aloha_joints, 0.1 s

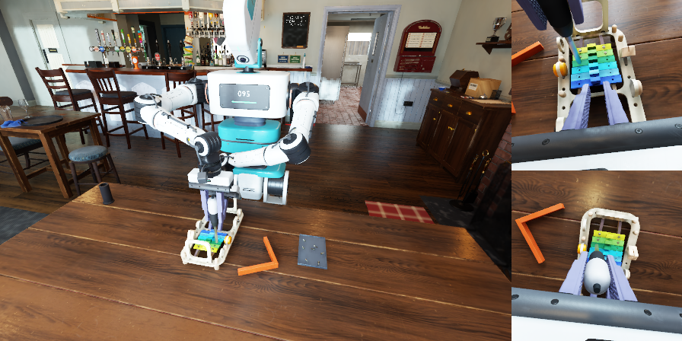R joints 88 11 -100 78 90 -80 67, 490 -19 145, -1 0 -100, 0 -100 0, 34. L joints 69 0 -116 100 25 -87 -62, 421 -47 44, 65 0 -76, 0 -100 0, 25. Torso joints 408. Base. Camera 1101 245 644, -88 -18 -45, -20 98 1
[1.199, -0.007, -2.032, 1.749, 0.443, -1.523, -1.079, 0.19, 1.530, 0.197, -1.737, 1.361, 1.573, -1.394, 1.170, 0.27, 0.408, 0.000, 0.000, 0.000]

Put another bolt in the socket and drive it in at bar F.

[1.198, -0.005, -2.033, 1.746, 0.445, -1.518, -1.081, 0.19, 1.523, 0.195, -1.740, 1.355, 1.571, -1.390, 1.166, 0.19, 0.408, 0.000, 0.000, 0.000]
